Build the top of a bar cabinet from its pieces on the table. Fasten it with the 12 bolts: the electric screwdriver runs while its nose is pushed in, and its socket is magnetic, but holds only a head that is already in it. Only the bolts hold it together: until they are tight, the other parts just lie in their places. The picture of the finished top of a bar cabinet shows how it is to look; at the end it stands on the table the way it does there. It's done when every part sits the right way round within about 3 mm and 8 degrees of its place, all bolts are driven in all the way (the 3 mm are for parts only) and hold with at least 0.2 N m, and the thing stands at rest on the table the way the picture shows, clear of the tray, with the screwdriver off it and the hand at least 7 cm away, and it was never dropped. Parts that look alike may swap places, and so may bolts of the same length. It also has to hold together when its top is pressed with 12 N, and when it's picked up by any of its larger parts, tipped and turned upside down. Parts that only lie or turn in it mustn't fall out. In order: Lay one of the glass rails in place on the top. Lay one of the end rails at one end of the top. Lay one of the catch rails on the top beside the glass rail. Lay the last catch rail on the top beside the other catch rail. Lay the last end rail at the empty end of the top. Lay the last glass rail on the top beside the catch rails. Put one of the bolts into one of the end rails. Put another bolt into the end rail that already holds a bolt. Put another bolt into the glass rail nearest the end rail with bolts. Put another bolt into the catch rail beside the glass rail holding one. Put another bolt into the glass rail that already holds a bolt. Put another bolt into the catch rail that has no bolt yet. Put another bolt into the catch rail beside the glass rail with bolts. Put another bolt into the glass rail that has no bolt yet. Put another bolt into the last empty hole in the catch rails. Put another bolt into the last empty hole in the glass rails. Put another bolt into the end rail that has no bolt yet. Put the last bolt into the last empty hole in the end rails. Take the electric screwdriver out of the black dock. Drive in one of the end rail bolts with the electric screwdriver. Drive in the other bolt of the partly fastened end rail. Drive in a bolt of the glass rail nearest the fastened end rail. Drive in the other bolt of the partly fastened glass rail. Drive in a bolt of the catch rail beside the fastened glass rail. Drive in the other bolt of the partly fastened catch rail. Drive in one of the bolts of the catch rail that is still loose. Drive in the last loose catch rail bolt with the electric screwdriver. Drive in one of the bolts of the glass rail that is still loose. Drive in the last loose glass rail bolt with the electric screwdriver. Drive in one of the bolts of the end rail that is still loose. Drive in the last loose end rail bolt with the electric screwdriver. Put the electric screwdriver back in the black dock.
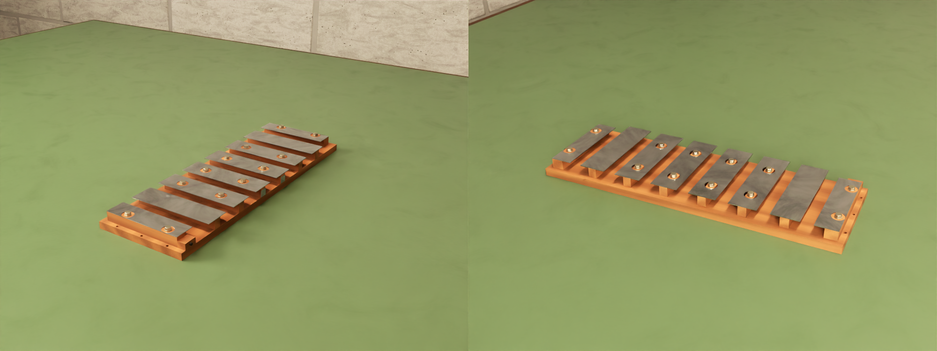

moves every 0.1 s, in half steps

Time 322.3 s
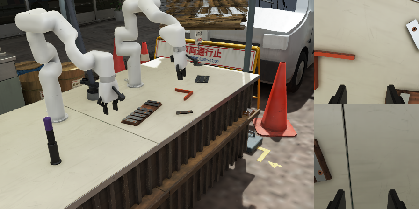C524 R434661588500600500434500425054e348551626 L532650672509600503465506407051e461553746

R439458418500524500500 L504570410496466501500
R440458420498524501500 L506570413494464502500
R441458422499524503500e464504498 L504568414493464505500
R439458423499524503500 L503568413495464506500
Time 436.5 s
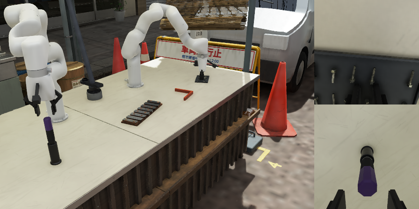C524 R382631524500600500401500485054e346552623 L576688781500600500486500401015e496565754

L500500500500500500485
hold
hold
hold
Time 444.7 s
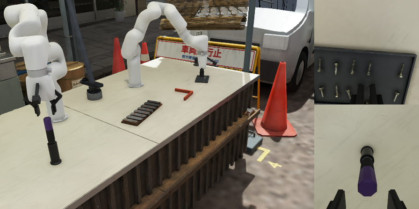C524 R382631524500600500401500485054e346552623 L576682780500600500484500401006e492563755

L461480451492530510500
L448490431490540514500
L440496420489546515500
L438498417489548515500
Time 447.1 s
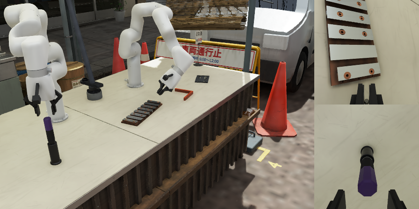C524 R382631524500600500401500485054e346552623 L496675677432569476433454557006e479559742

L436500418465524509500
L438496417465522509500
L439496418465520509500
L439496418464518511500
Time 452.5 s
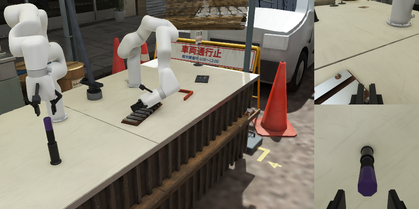C524 R382631524500600500401500485054e346552623 L461679631413535466464500593006e493578720

hold
L500502500
L500502500
L500504500
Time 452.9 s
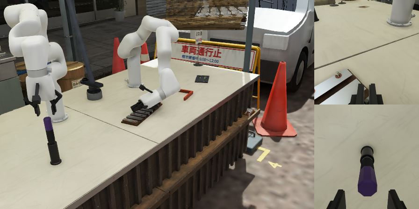C524 R382631524500600500401500485054e346552623 L461680631413535466464500593006e493579720

hold
L500502500
L500502500
L500504500
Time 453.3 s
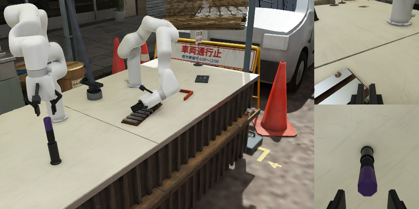C524 R382631524500600500401500485054e346552623 L461680631413535466464500593006e493579719

L500504500
hold
hold
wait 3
Le525510515
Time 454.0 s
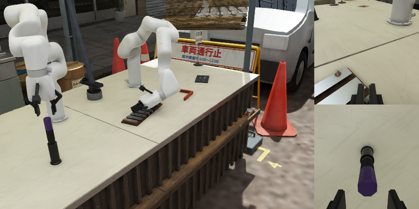C524 R382631524500600500401500485054e346552623 L461681631413535466464500593006e493579719

hold
hold
hold
hold
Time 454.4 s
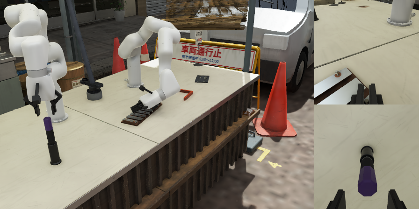C524 R382631524500600500401500485054e346552623 L461681631412535466464500593006e496581721

hold
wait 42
L500502500
L501506502
L501508502500500500515
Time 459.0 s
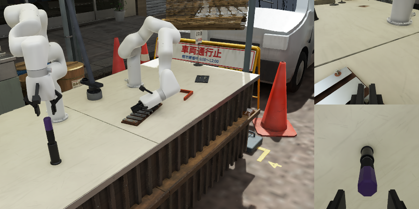C524 R382631524500600500401500485054e346552623 L461681631413535466464500593006e497581721

L501504502500500500507
hold
L500500500
hold
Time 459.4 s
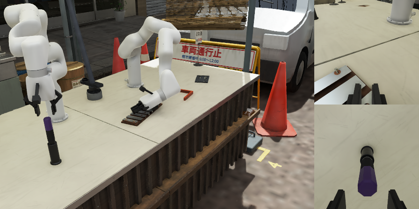C524 R382631524500600500401500485054e346552623 L461682631413535466464500593013e497581721

hold
L500486500501500502500
L502464503504498502500
L512458514516492501505
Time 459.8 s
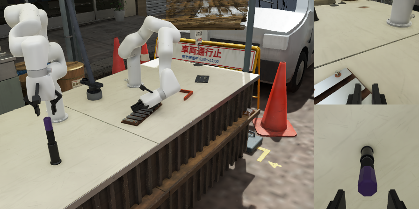C524 R382631524500600500401500485054e346552623 L461678632412534466463498593013e496579722

L525474533531482503500
L544494553547472504500
L554502565558466506500
L556502571564462509497
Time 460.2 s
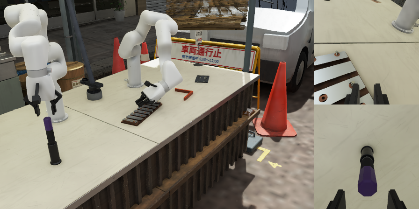C524 R382631524500600500401500485054e346552623 L469675642418543462447469579018e490569730

L561502574566458511500
L562502576564456512500
L558500574561454511500
L558502577561450511500
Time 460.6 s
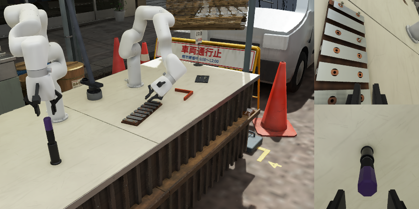C524 R382631524500600500401500485054e346552623 L482676658427556460432435534015e483562738

L559504576561448511500
L557504575560448512500
L559500576557446512500
L561500574554444511500
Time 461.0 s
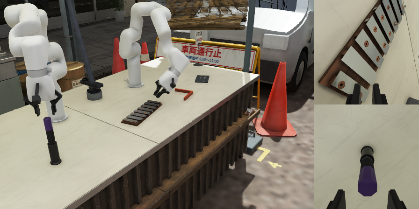C524 R382631524500600500401500485054e346552623 L495676675438567460436427476015e476557745

L560504573552442512500
L559504571551438514500
L561502574550436512500
L559504576548438513500
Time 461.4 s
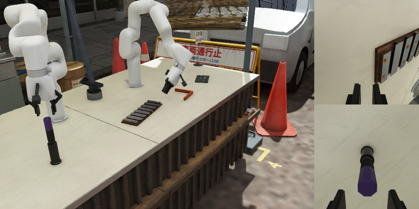C524 R382631524500600500401500485054e346552623 L508676691449577461467441426015e472554750

L561504577545436513500
L561504577545432513500
L557502572541432510500
L557502572540430512500
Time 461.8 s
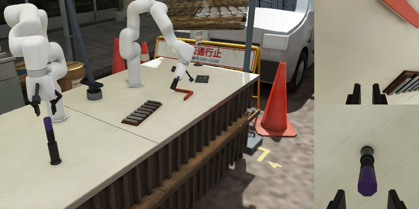C524 R382631524500600500401500485054e346552623 L521677707460585465515468406015e471554753

L560502573538428510500
L560502573537428508500
L561502574536426509500
L561500574533426509500
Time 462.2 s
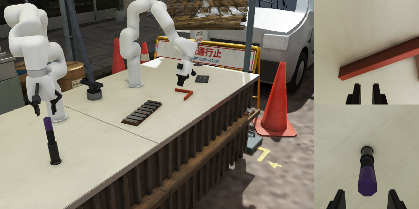C524 R382631524500600500401500485054e346552623 L534678723471591471564495423015e471553756

L562500576532422507500
L560500573529422507500
L556504573528424505500
L558504577527422503500
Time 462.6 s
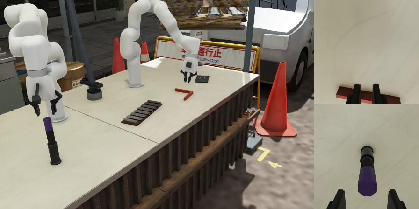C524 R382631524500600500401500485054e346552623 L547678739481596478595512473015e474554756

L559502576524422503500
L563500578524420503500
L562500579521418502500
L561500574519420499500
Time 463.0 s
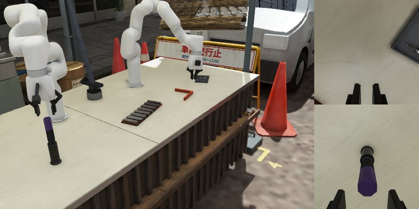C524 R382631524500600500401500485054e346552623 L560678756490599486593514533015e480556756

L559502576519418499500
L559502571518420497500
L559502576517420496500
L548510566514432495500
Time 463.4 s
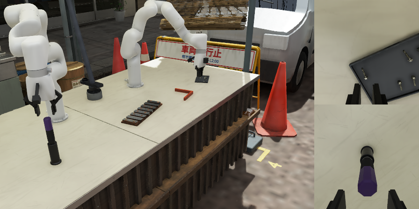C524 R382631524500600500401500485054e346552623 L573678772497600495558506581015e488560754

L537522550509448496500
L520530530506468498500
L510528515503484498500
L503520505
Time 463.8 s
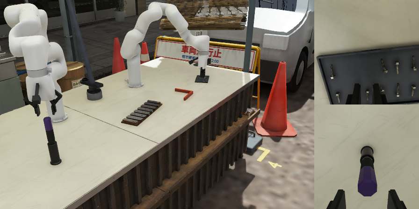C524 R382631524500600500401500485054e346552623 L578684780500600500533501594015e495565752

hold
hold
hold
hold
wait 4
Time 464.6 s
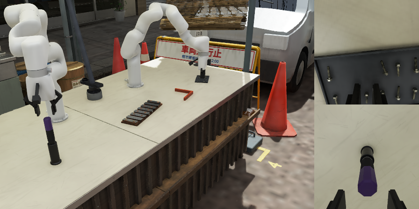C524 R382631524500600500401500485054e346552623 L578685780500600500533500594015e495565752

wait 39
L500504500
L500510500500498500500
L500514500
L503514501
